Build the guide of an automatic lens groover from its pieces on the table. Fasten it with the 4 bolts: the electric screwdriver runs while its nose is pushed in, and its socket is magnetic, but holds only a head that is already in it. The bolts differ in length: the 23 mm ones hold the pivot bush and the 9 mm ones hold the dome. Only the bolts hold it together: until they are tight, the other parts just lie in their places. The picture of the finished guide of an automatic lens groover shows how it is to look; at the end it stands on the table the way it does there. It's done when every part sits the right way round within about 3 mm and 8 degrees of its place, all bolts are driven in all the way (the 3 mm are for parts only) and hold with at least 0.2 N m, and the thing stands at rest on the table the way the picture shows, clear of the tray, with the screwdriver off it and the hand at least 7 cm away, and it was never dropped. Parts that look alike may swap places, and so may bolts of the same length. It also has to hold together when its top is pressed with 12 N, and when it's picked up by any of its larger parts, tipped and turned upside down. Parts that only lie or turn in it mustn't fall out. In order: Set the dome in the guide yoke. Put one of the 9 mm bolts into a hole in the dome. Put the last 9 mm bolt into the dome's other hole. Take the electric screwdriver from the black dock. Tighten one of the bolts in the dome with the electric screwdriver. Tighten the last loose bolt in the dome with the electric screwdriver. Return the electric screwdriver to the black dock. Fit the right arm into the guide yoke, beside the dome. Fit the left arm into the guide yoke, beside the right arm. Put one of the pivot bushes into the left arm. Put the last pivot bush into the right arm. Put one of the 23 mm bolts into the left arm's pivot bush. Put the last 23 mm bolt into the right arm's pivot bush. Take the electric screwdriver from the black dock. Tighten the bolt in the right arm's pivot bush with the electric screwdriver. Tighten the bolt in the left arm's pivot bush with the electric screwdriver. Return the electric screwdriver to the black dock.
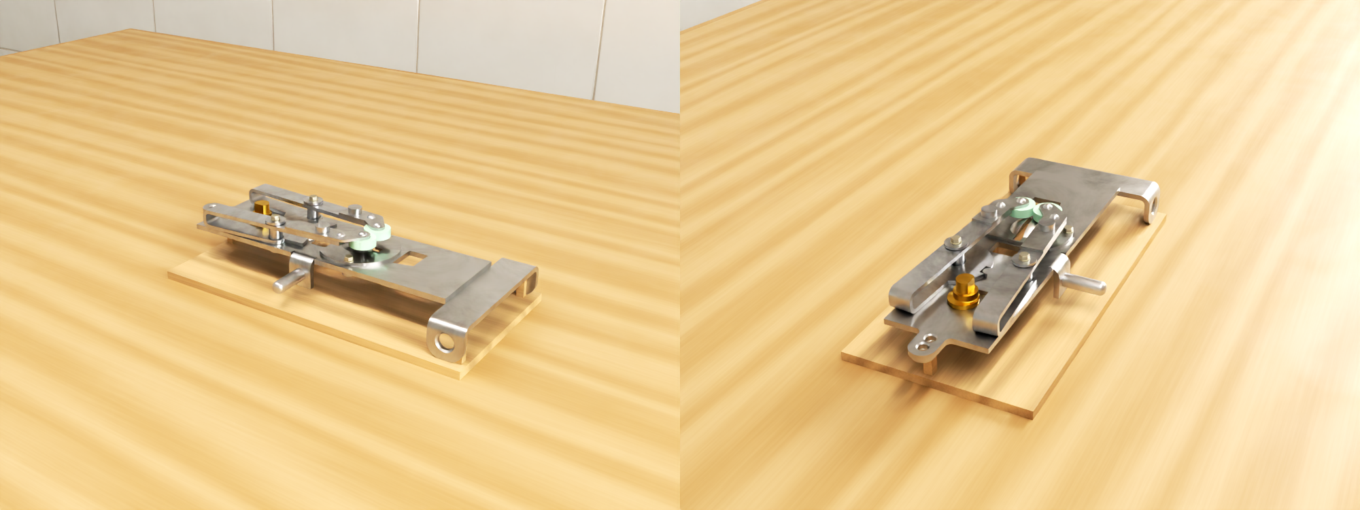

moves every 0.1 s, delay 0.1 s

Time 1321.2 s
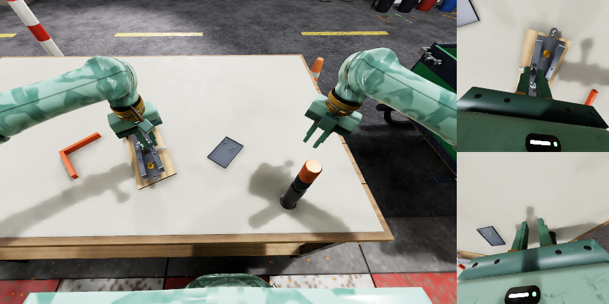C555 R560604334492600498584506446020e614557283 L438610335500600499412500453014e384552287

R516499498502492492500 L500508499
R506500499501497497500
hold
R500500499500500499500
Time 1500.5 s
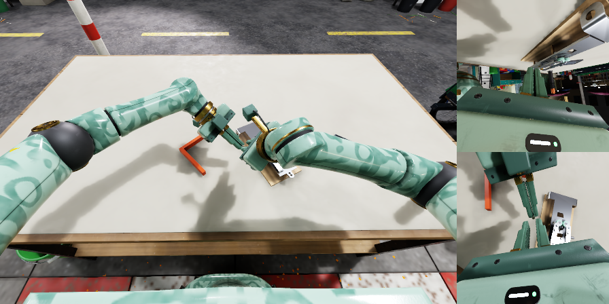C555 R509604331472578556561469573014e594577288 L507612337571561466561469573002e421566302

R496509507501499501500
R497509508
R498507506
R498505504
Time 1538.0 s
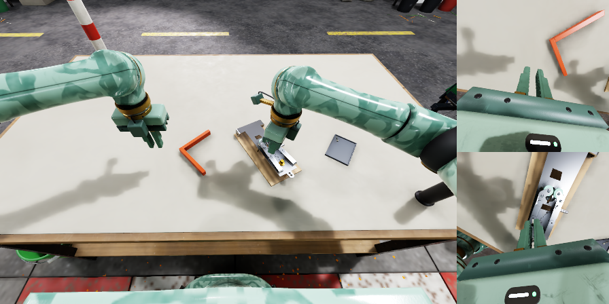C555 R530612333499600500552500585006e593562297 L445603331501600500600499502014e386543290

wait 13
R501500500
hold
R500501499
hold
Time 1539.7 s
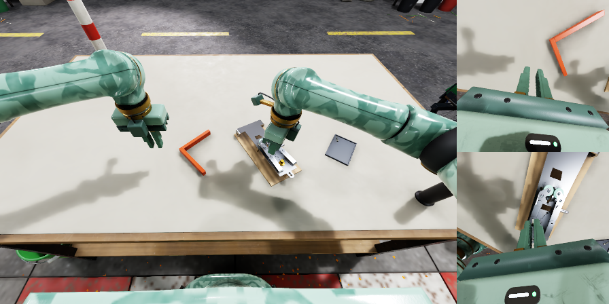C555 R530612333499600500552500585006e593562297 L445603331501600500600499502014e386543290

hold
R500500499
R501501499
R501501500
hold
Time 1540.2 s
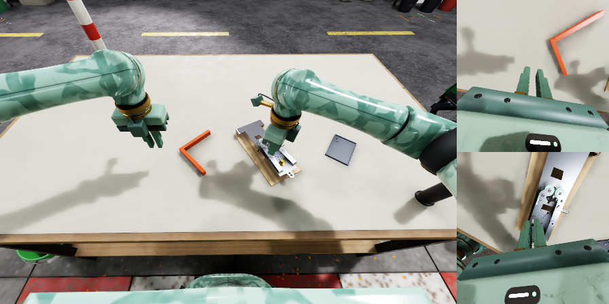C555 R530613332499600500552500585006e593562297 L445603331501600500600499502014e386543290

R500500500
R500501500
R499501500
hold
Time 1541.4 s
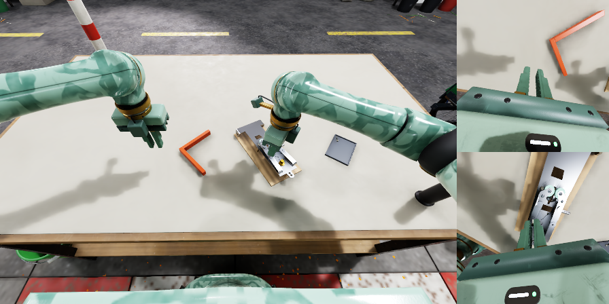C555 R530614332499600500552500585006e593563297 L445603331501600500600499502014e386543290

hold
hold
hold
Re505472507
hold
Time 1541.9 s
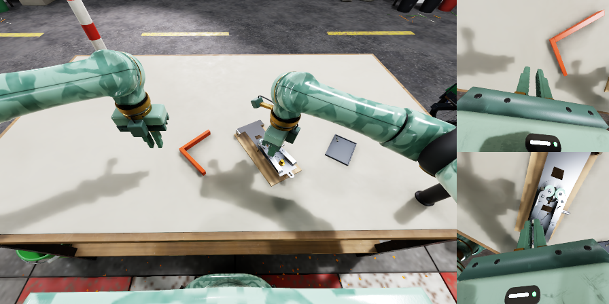C555 R530614332499600500552500585006e593563297 L445603331501600500600499502014e386543290

hold
R500500499499500501500 L500500499
R500500500
R500502500
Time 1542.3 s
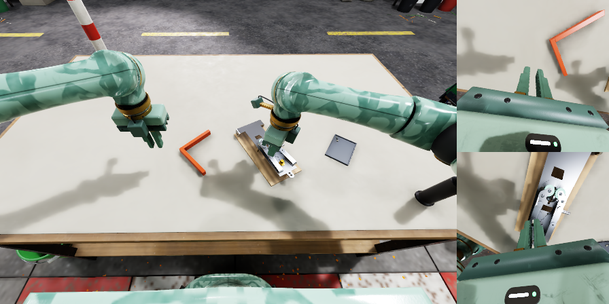C555 R530614333499600499552501585006e594556299 L445603331501600500600499502014e386543290

R500504500
R500504499
R500503499
R500503499
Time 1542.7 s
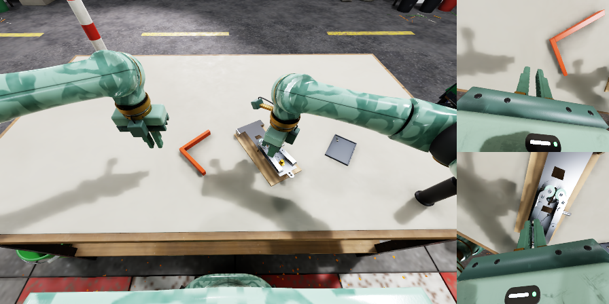C555 R530616333499600499552501585006e594557298 L445603331501600500600499502014e386543290

R500503500
R500503500
R499502500
hold
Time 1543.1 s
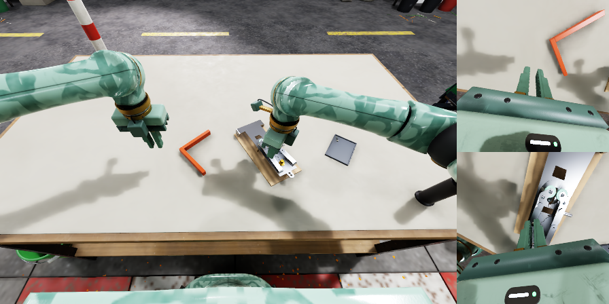C555 R530617333499600499552501585006e594558298 L445603331501600500600499502014e386543290

R500500499
hold
hold
hold
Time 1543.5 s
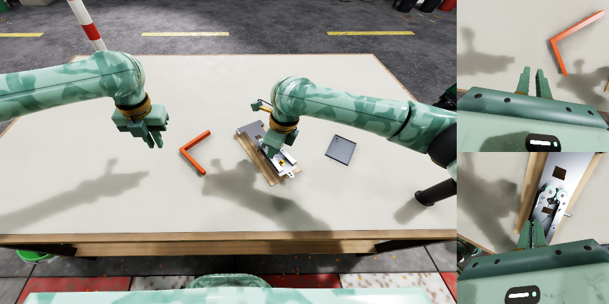C555 R530617333499600500552501585006e594558298 L445603331501600500600499502014e386543290

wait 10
R499500499
hold
hold
R500501499
hold
R500500499
hold
hold
R500500500
hold
hold
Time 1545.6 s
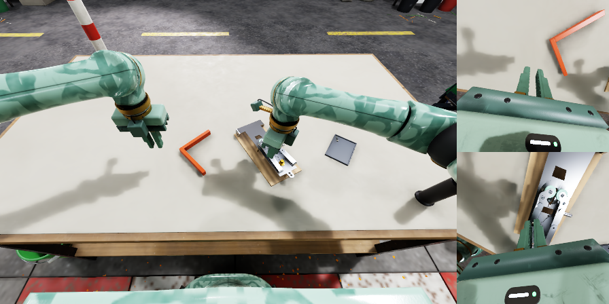C555 R530617333499600499552501585006e594558298 L445603331501600500600499502014e386543290

R499500500
hold
R499501499
R499500499
R500500498
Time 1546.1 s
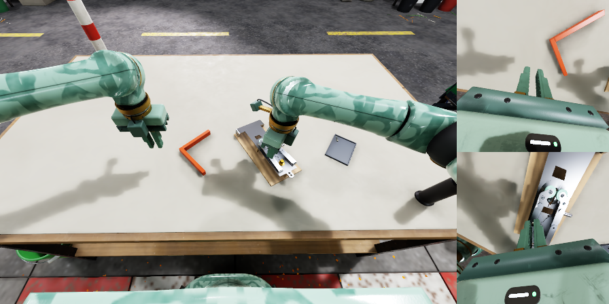C555 R530617333499600499552501585006e594558298 L445603331501600500600499502014e386543290

hold
R500501499
hold
hold
hold
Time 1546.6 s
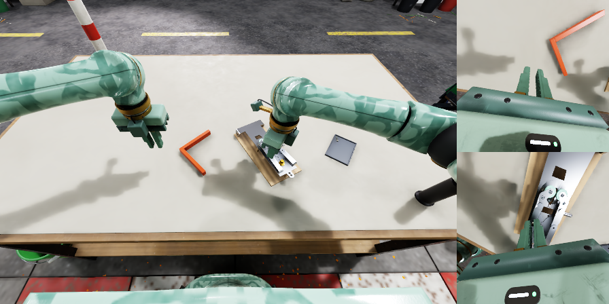C555 R530617333499600500552501585006e594558298 L445603331501600500600499502014e386543290

hold
hold
Re500485504
hold
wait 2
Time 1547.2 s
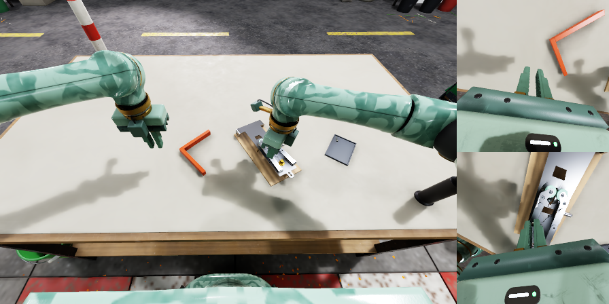C555 R530617333499600500552501585006e594554299 L445603331501600500600499502014e386543290

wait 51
R500500500
hold
hold
hold
hold
hold
hold
hold
hold
hold
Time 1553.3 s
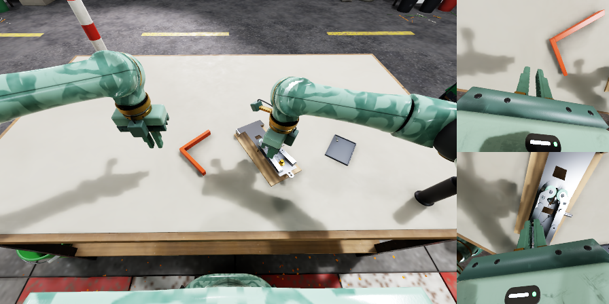C555 R530617333499600499552501585006e594554299 L445603331501600500600499502014e386543290

hold
hold
hold
hold
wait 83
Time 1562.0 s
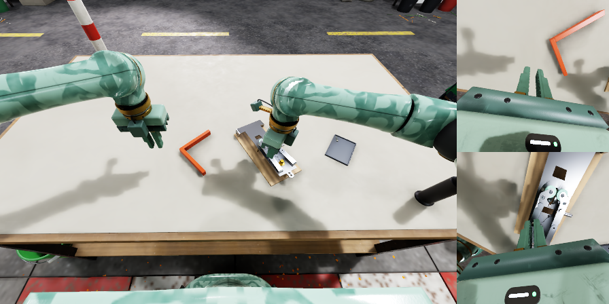C555 R530617333499600499552501585006e594554299 L445603331501600500600499502014e386543290

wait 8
R500500500500500500514
R500500500500500500506
R499498499
hold
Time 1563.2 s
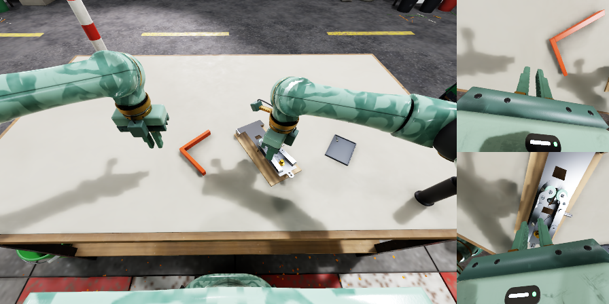C555 R530617333499600499552501585012e594554299 L445603331501600500600499502014e386543290

hold
hold
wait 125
R501493500
R502482500
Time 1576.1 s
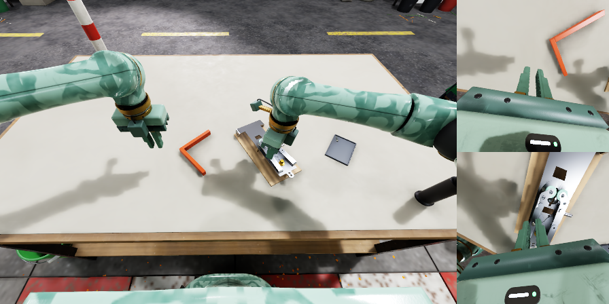C555 R530617333499600499552501585012e594554299 L445603331501600500600499502014e386543290

R510480502500504500500
R523489507500512500500
R535500513500518500504
R541507519500522500500
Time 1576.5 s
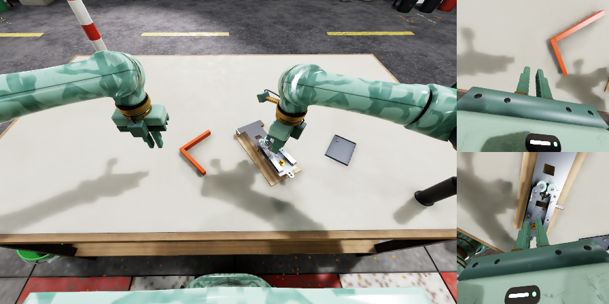C555 R535611334499600499559501581012e598550298 L445603331501600500600499502014e386543290

R543510520500523499500
R544509518500523499500
R545508517500523500500
R544508516500523500500
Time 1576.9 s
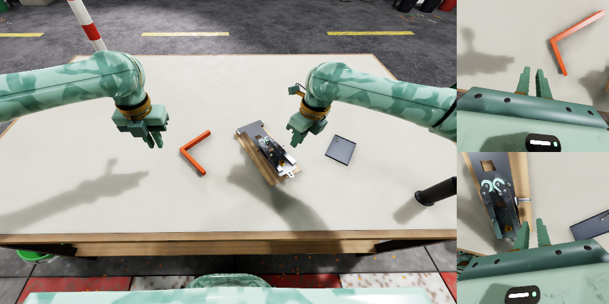C555 R555615343499600499585501553016e607550292 L445603331501600500600499502014e386543290

R543508516500523499503
R543508517501523499500
R544508517501523499496
R545508517500523499500
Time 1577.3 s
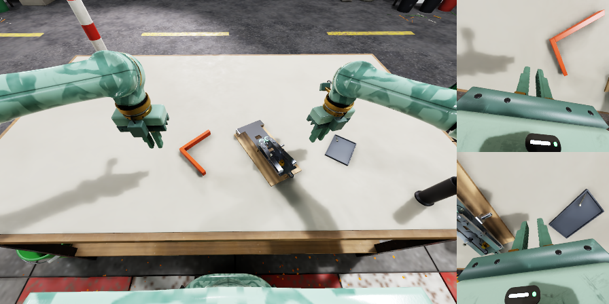C555 R574619351499600500598501521019e610551289 L445603331501600500600499502014e386543290

R545508518500523499500
R543508517501523500500
R534506513501519500500
R520504507501511499500
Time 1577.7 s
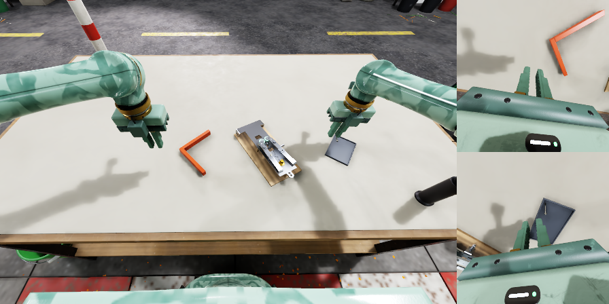C555 R591622358499600499600501491015e609552289 L445603331501600500600499502014e386543290

R508502503
R502501501
R500500500500500500500
R500499500
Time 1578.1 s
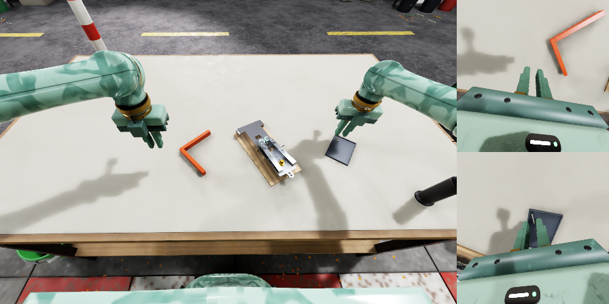C555 R596623360500600500598500481015e608553290 L445603331501600500600499502014e386543290

hold
hold
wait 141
R500503498500500500497
R500509497
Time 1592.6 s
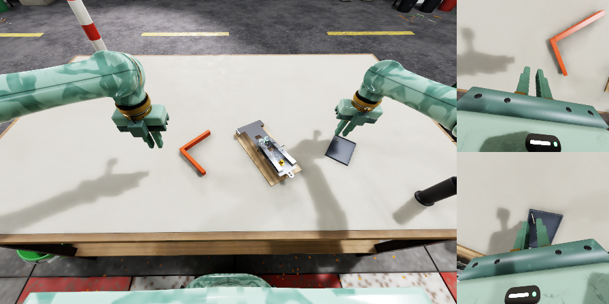C555 R596623360500600500598500481015e608553290 L445603331501600500600499502014e386543290

R500512496
R500511498
R500508499
hold
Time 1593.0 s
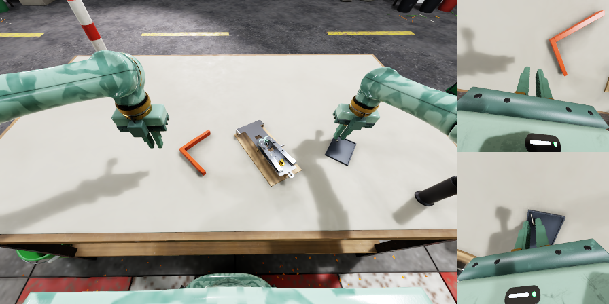C555 R596628359500600500598500481012e607555290 L445603331501600500600499502014e386543290

hold
hold
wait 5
R500500499
R501501499
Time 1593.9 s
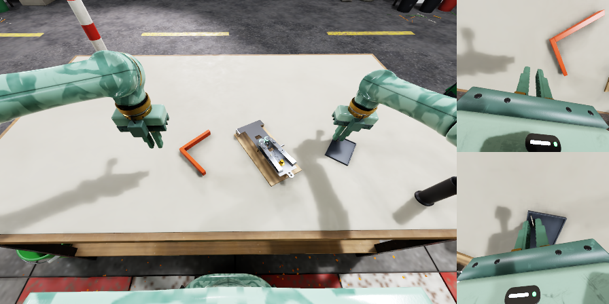C555 R596629359500600500598500481012e607555290 L445603331501600500600499502014e386543290

R501501499
R500501499
hold
hold
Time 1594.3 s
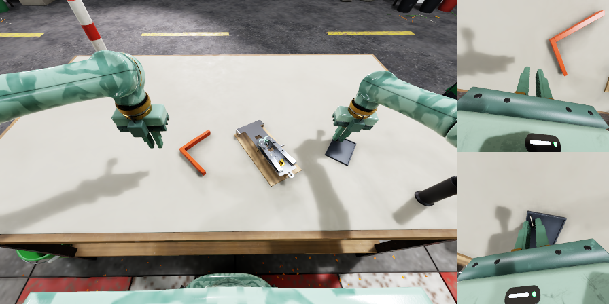C555 R596629359500600500598500481012e607555290 L445603331501600500600499502014e386543290

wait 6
R500500500500500500494
hold
hold
hold
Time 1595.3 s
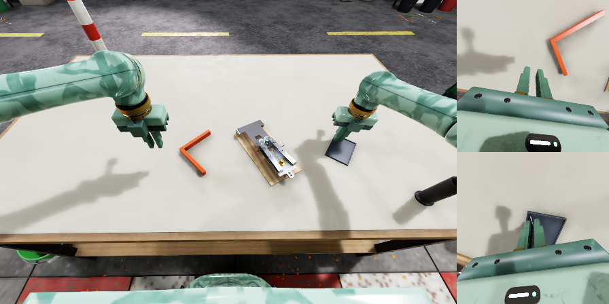C555 R596629359500600500598500481007e607556290 L445603331501600500600499502014e386543290

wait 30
R500497499
R501493498
R503493493
R505497487
R505500486
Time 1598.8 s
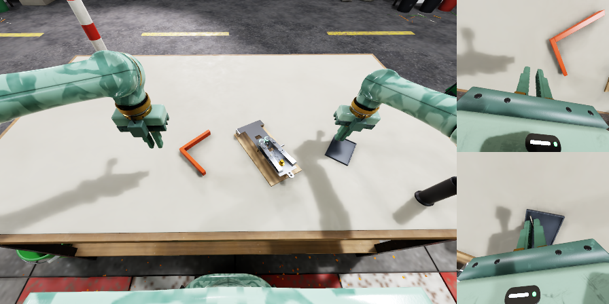C555 R597628358500600500598500481007e609555288 L445603331501600500600499502014e386543290

R504501489
R502503493
R500505496
hold
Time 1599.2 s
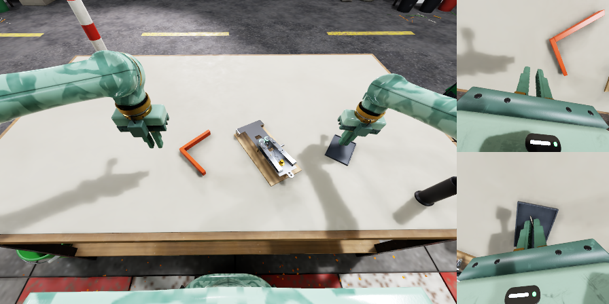C555 R599629353500600500598500481007e613555284 L445603331501600500600499502014e386543290

hold
hold
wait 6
R500498499500500499510
R501494499
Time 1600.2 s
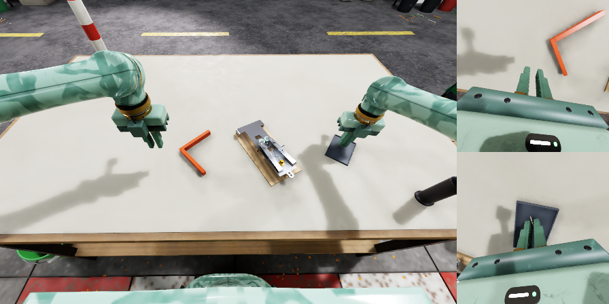C555 R599629353500600500598500481007e613555284 L445603331501600500600499502014e386543290

R501489500
R500484500
R500485499
R500490499
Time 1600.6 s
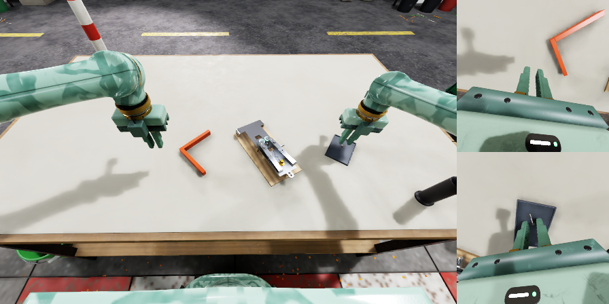C555 R599625353501600500598499481017e614553284 L445603331501600500600499502014e386543290

hold
hold
hold
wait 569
R500501501500499501494
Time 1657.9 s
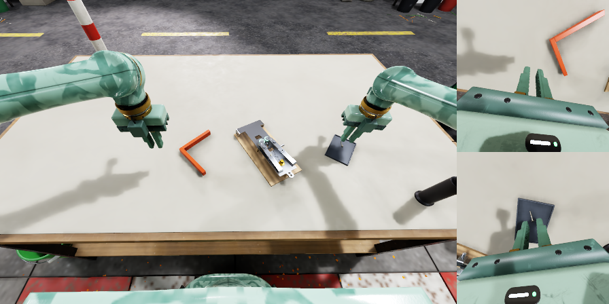C555 R599623353501600500598499481017e615552284 L445603331501600500600499502014e386543290

R501508504501498501500
R501514506501498500500
R500515506500498500500
R499512504
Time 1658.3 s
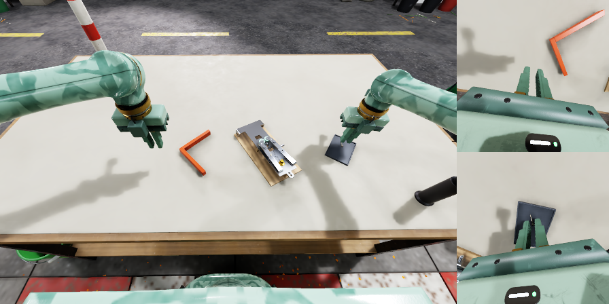C555 R599627355500600500599500483011e612555286 L445603331500600500600500502014e386543290

R499507502
R500502501501500500503
hold
hold
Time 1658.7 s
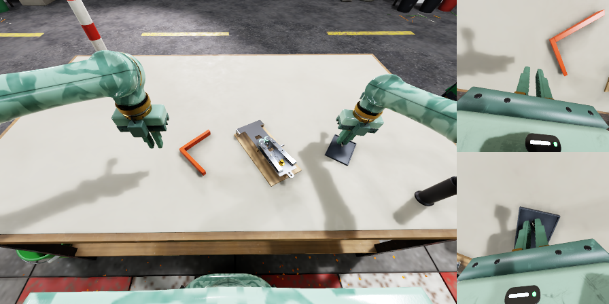C555 R599630356500600500599500484011e611556286 L445603331501600500600499502014e386543290

R500499499500500500496
hold
hold
hold
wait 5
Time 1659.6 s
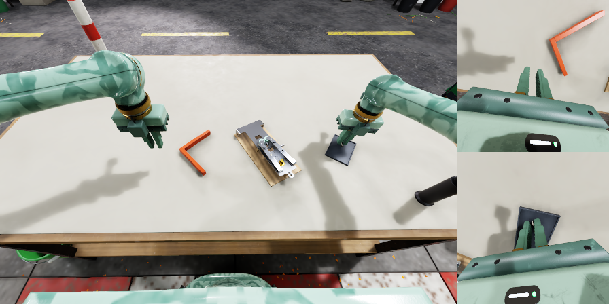C555 R599630355500600500599501484009e611556286 L445603331501600500600499502014e386543290

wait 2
R500500500
R500501500
R500501500
R500501500
R501502500
R501502499
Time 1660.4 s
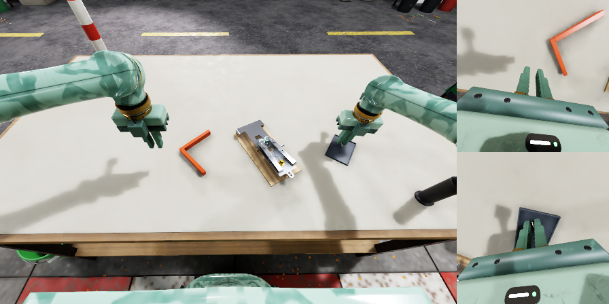C555 R599630356499600500599501484009e611556287 L445603331501600500600499502014e386543290

R500499499
hold
hold
hold
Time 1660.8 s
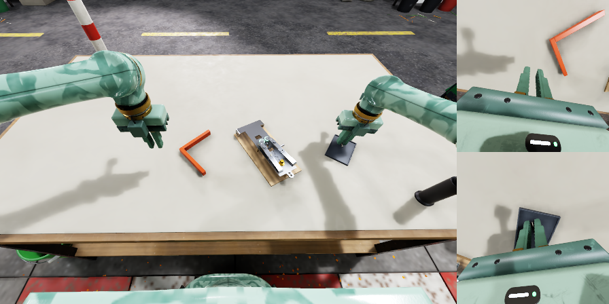C555 R599630356500600500599501484009e611556286 L445603331501600500600499502014e386543290

hold
R500500500
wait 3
R500499499500500500491
hold
hold
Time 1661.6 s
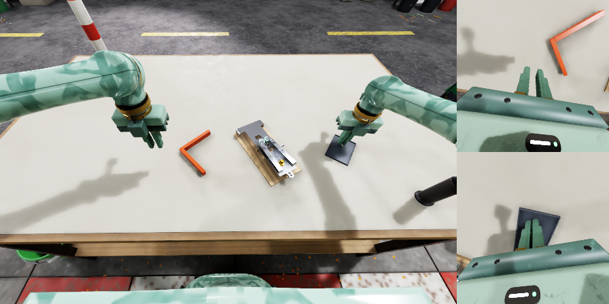C555 R599630356500600500599500484002e611556286 L445603331501600500600499502014e386543290

hold
R500500500
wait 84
R500493499
R500483500
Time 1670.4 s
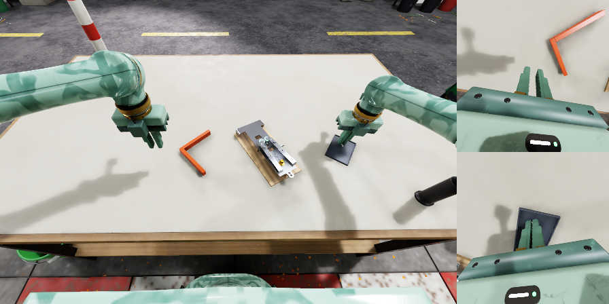C555 R599630356500600500599500484002e611556286 L445603331501600500600499502014e386543290

R500473500500497500500
R500468500500493500500
R499465500500489500500
R499464499499488500500
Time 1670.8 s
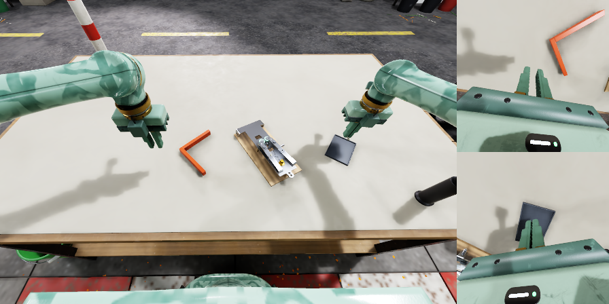C555 R599617356500600501600500493002e614550285 L445603331501600500600499502014e386543290

R499472499499491500500
R500485499500495500500
R501495499
R500498500
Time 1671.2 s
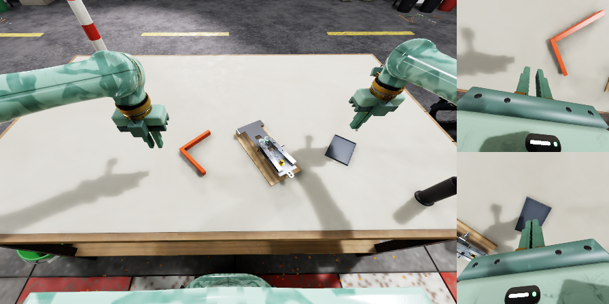C555 R599609356500600500600500502002e615547285 L445603331501600500600499502014e386543290

hold
hold
hold
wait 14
B500498500
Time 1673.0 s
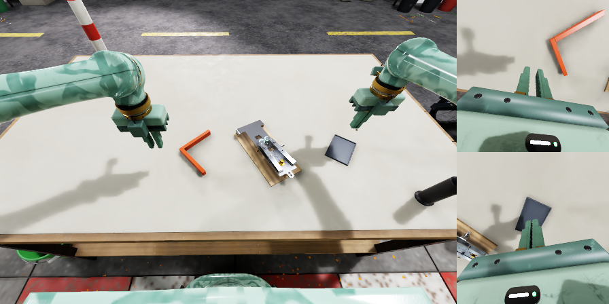C555 R599609356500600500600500502002e615547285 L445603331501600500600499502014e386543290

B500494500
B500488500
B500481500
B500474500
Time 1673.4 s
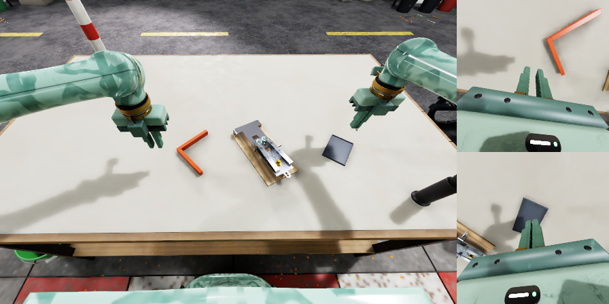C555 R599609356500600500600500502002e615547285 L445603331501600500600499502014e386543290

B500468500
B501463500
B501458500
B500453500
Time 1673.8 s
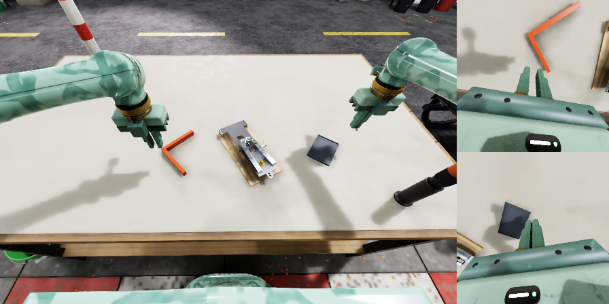C555 R599609356500600500600500502002e615547285 L445603331501600500600499502014e386543290

B500448500
B500444499
B500442499
B501440500
